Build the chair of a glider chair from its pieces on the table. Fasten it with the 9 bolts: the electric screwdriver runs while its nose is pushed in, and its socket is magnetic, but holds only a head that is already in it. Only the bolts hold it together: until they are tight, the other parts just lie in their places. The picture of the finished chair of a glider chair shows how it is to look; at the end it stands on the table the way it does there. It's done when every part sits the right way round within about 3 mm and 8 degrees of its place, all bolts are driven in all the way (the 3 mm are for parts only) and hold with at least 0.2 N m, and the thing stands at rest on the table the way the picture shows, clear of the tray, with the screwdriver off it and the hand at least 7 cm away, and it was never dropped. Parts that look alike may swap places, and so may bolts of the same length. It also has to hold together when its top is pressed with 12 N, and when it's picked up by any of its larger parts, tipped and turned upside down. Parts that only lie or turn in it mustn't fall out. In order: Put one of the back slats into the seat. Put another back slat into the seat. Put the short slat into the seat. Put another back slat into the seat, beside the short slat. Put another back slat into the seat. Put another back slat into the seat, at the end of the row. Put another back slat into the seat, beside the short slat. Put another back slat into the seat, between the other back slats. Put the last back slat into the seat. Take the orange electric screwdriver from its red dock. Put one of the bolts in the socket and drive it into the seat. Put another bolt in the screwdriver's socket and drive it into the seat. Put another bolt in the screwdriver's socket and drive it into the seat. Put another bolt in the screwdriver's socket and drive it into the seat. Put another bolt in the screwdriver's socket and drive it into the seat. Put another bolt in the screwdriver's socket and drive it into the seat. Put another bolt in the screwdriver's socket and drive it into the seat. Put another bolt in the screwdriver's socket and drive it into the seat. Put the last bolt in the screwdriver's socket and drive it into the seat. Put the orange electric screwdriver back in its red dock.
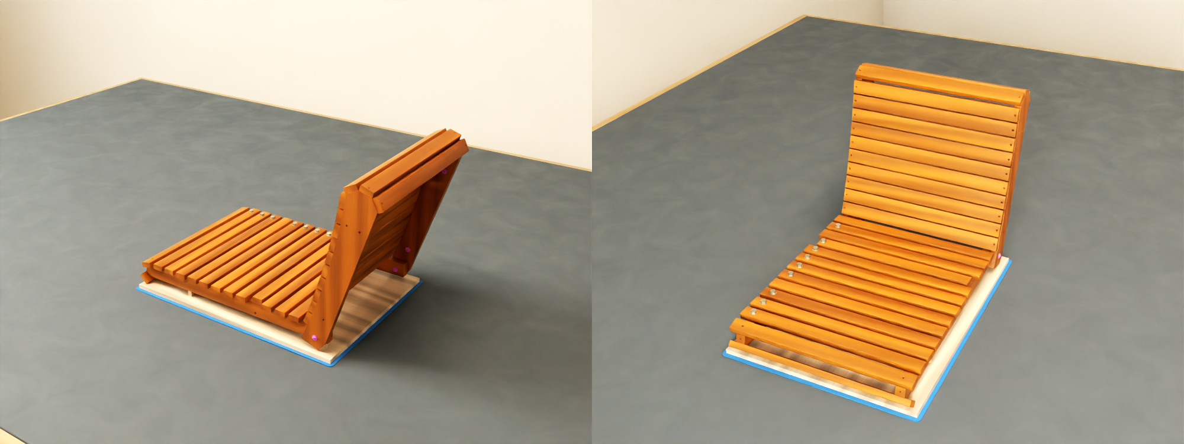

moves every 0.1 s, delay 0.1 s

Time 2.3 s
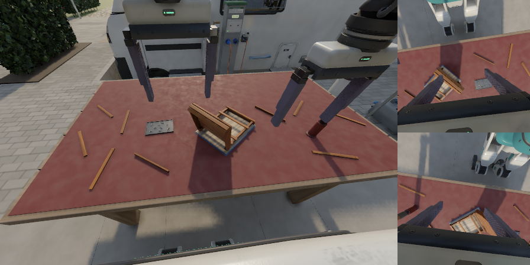C548 R564561314500600499401500489128e612485257 L486548323500600500401500488128e424492282 E494549

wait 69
E499500
E483500
E455499
E424498
E406498
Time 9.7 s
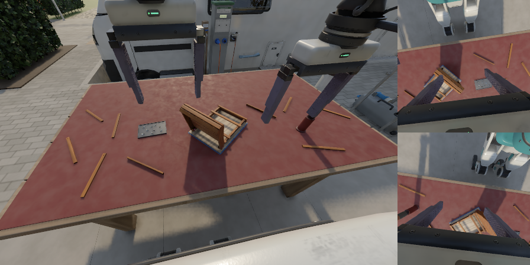C548 R555562321500600499402500478128e608485268 L476548321500600500403500478128e419492273 E488548

E408498
E432499
hold
hold
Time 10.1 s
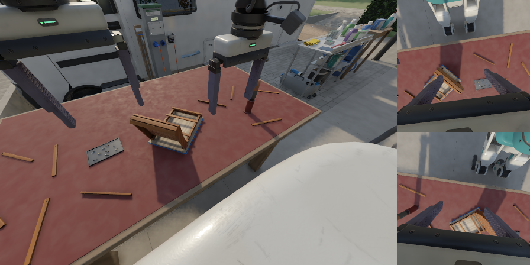C548 R519562335500600499416500445128e588485305 L446548307500600500417500445128e409492243 E467548

hold
hold
hold
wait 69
L497502498500497500500
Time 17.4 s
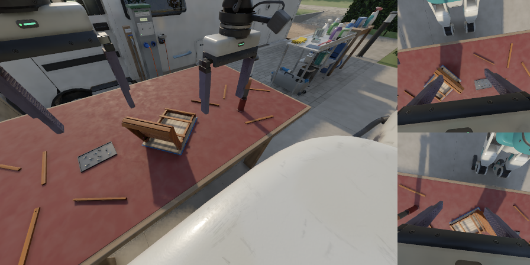C548 R516562336500600499418500442128e585485308 L443548306500600500418500442128e408492240 E465548

L493504494500493500492
L485508489500486500500
L478512484500479500484
L472516479500474500500
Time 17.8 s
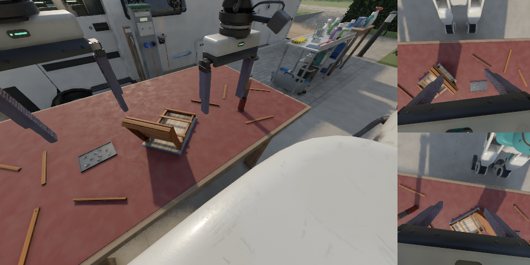C548 R516562336500600499418500442128e585485308 L437552301500600500432500427112e403493235 E465548

L468517476500470500493
L466518474500468500500e478501468
L465518474500468500492
L465518475500469500500
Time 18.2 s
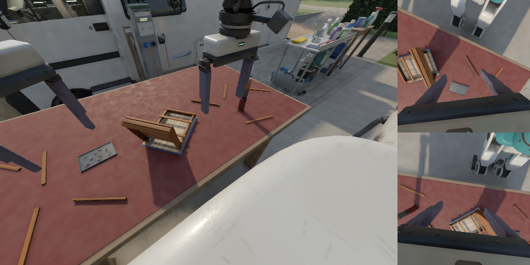C548 R516562336500600499418500442128e585485308 L423560290500600501472500404097e393494221 E465548

L465519477499469500492
L465519476499468500500e486505471
L466519475500468500492
L466519474500469500500
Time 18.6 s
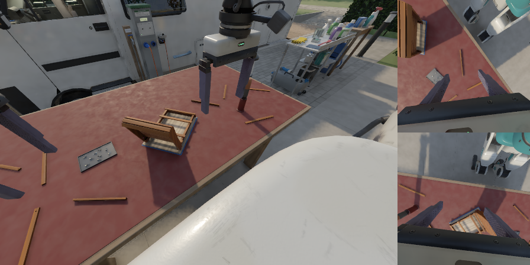C548 R516562336500600499418500442128e585485308 L408568280500600500520500402081e386497207 E465548

L466520474500469500493
L466519474499468500500e492510471
L466519475499468500494
L466519475500469501500e490519472
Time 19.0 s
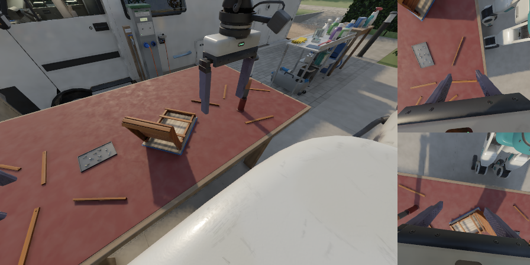C548 R516561336500600499418500442128e585485308 L395575270500600500559500419069e382501197 E465548

L465519474500469501500
L466520475500468500500e491526473
L467519476499468500500
L467519476499468500500e496523477
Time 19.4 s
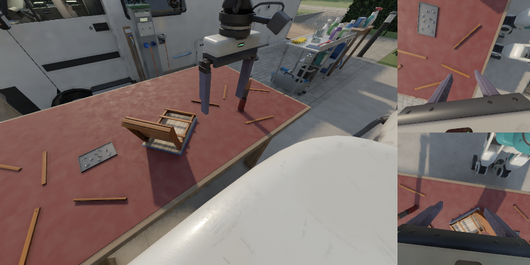C548 R516562336500600499418500442128e585485308 L380585259501600500589500455068e378511185 E465548

L466519475500469501503
L465520475500469501500
L465520476500468500500
L465519477500468500500e501517484
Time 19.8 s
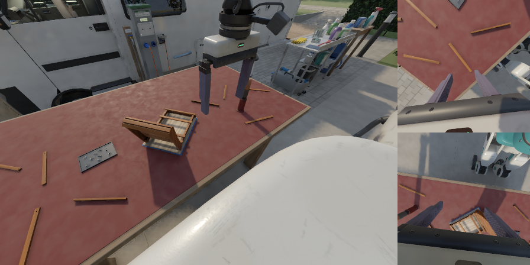C548 R516562336500600499418500442128e585485308 L363594247501600500600499508071e377521173 E465548

L465518476499469501496
L465518475499469501500
L465518474500469501500
L466518474500468500500
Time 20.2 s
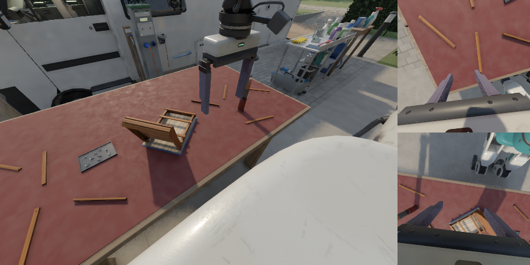C548 R516562336500600499418500442128e585485308 L350601237500600499588500548067e378526169 E465548

L467518475500468501500
L467518476500469501500
L466518476500469501500
L469517478500472501500
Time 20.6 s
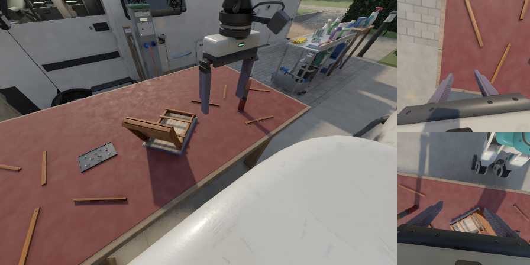C548 R516562336500600499418500442128e585485308 L333610225501600500550500586067e378530166 E465548

L474515481500476501500
L482511486500482500500
L489507492500489500500
L494503497499495501500
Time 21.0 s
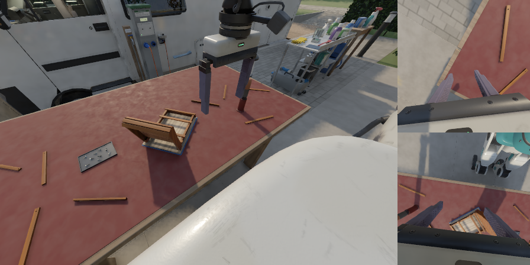C548 R516562336500600499418500442128e585485308 L325615218501600500525500597067e378531168 E465548

hold
hold
hold
hold
hold
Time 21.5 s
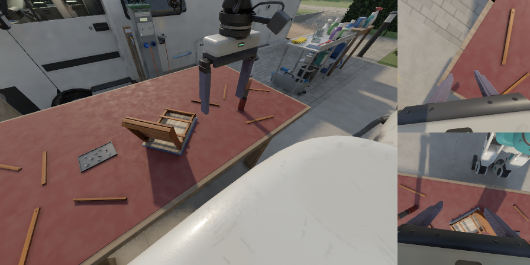C548 R516562336500600499418500442128e585485308 L324615218500600499523501597067e377531168 E465548

B503500500
B514500500
B528500500
B538500500
B537500500
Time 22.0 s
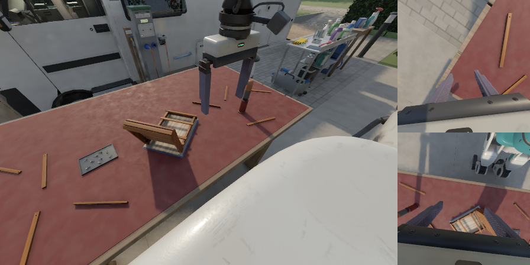C548 R516562336500600500418500442128e585485308 L324615218500600500523501597067e377531169 E465548

B525500500
R502499498 L501499499 B509500497
R507498497500501500500 L501499506501501500500 B499500484
R516499497500504500500 L502499521501503500500 B497500466
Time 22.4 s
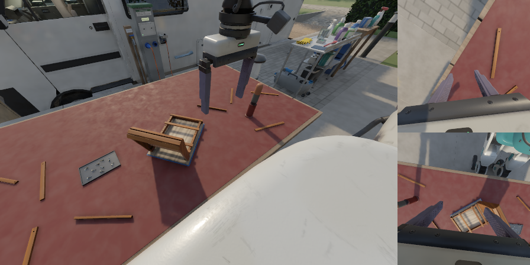C548 R516562336500600499418500443128e586485307 L324616218500600499523501597067e378531168 E465548

R524501499500506500500 L502499537500506500500 B499500452
R524501499500506501500 L503499539499506500500 B500500449
R515500498 L502500522500504501500 B500500457
R499499499500499499500 L500500496500500501500 B500500473
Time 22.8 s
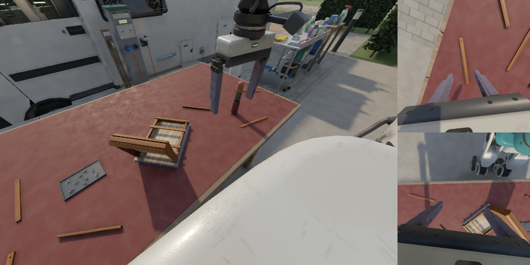C548 R524562335500600499414499449128e594489305 L325615231501600499530501595067e375530178 E465548

R483500501500496499500 L497501473501496500500
R474500502500494499500 L496501462501494500500
R477500502500495499500 L498501466500494500500
R487500501500497500500 L500499481
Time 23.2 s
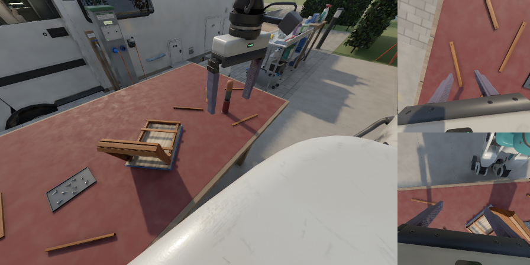C548 R519562335500600499417500445128e589487307 L324616223500600499526501597067e376531172 E465548

L500500493
hold
R500499500
L500500500
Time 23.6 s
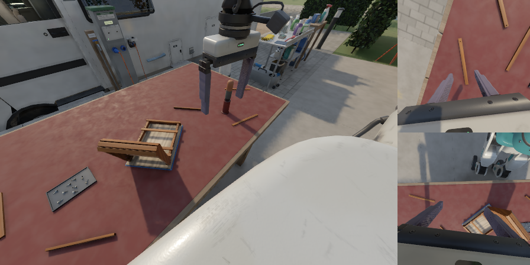C548 R516562336500600499418500442128e585485308 L324615218500600499523501597067e377531168 E465548

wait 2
L500500500
hold
E503500
E519501
E547502
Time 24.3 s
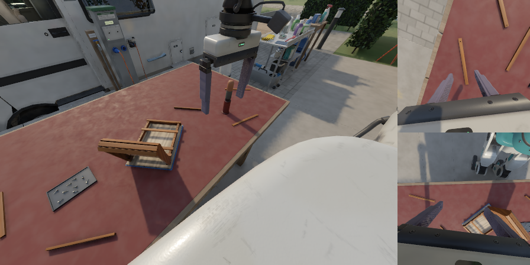C548 R517562336500600499418500443128e586485307 L324615219500600499524501597067e377531169 E465548

E580503
E611503
E632504
E640504
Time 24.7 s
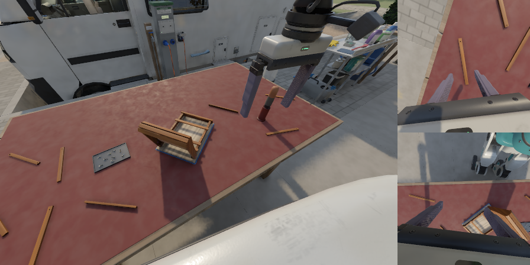C549 R559562318500600499402500482128e610485264 L335615292499600499562501578067e362531225 E490549

E635505
E616504
E586503
E551502
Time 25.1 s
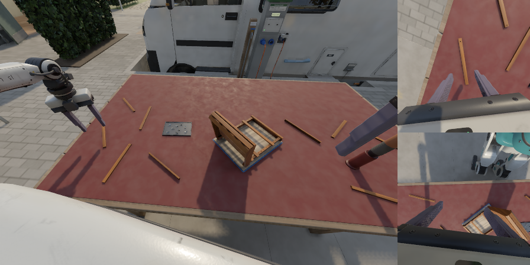C550 R593561280499600499405500530128e613484208 L383615362499600500592501540067e375531289 E518550

hold
hold
hold
hold
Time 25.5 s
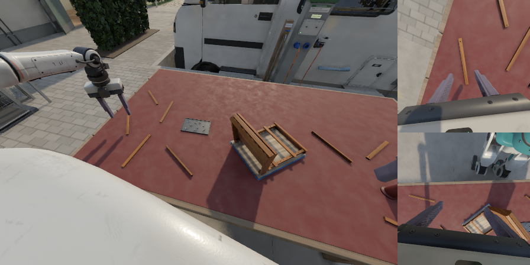C550 R598561268499600499409500542128e609484194 L400615375499600500596501528067e384531304 E525550

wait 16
L500501500
L500504500
L500509500
L500515500
L500518500
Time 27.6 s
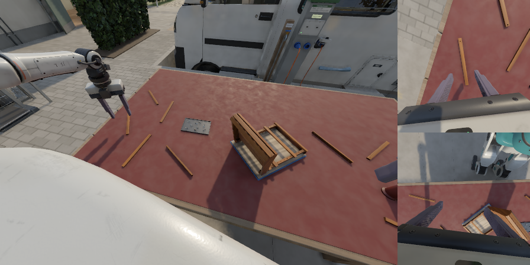C550 R598561268499600499409500542128e609484194 L400617375499600500596501528067e384531304 E525550

L499519500
L499515499
L500509499500500499500
hold
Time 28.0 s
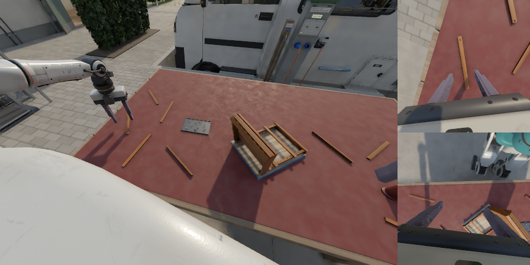C550 R598561268499600499409500542128e609484194 L400625375499600500596501528067e385533306 E525550

hold
hold
L500500500
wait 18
L500501501500500500490
L500503502
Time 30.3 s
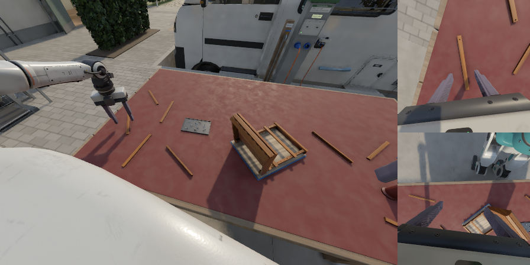C550 R598561268499600499409500542128e609484194 L400625375500600500596500528067e385533306 E525550

L500506504501500500467
L500511506
L500515507500500500466
L500514505
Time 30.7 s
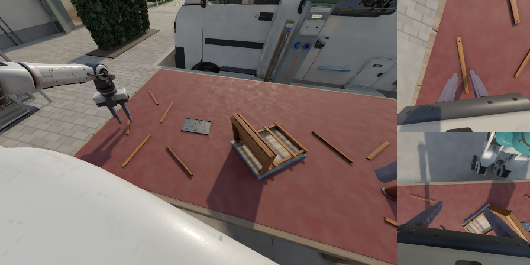C550 R598561268499600499409500542128e609484194 L400629377500600500596500528029e387534307 E525550

L500511503
L499508501
L500507501
L501505500
